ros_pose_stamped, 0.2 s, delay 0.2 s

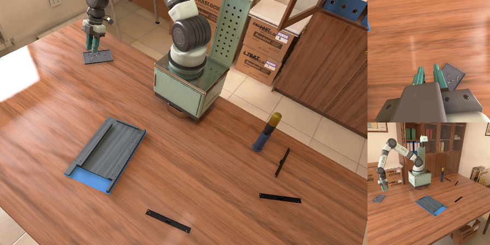R 118 -488 896, 36 4 -93, 10 -99 0, 25. Camera 781 397 1703, -56 -28 -78, -57 81 12
pose: {position: {x: 0.1181, y: -0.4875, z: 0.8960}, orientation: {x: -0.982, y: -0.050, z: -0.184, w: 0.011}}
gripper: {position: 0.0252}

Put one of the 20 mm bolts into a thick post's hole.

pose: {position: {x: 0.0788, y: -0.5497, z: 0.8519}, orientation: {x: -0.949, y: -0.034, z: -0.314, w: 0.012}}
gripper: {position: 0.0282}
